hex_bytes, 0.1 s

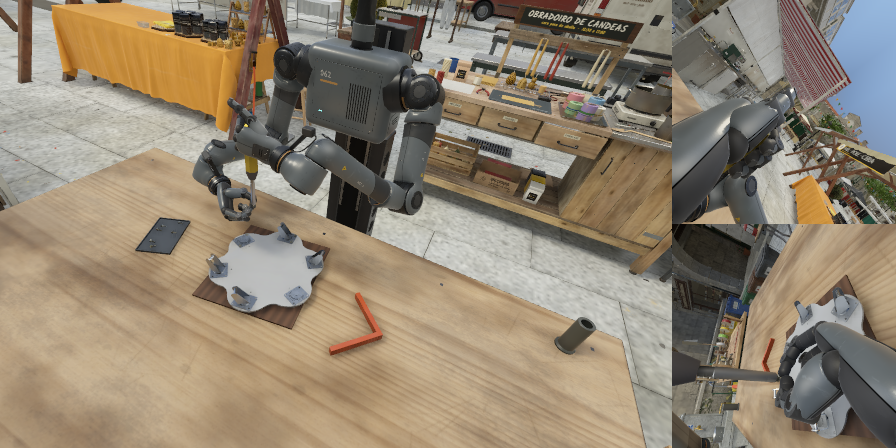R -162 547 713, 97 -9 -21, -15 45 -88, 0, tips 17 40 106, 24 53 108, 6 44 68, -13 42 61. L -179 318 769, -30 -15 94, 93 14 33, 0, tips 70 -93 79, 24 -38 71, 6 -37 69, -13 -33 65. Camera 690, 7 63 77, 99 -11 0

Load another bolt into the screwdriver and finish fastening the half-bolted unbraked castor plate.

800800800800800800FFA800800800800800800800800800800800800800800800800800800FFF800800800800800800800800800800800800
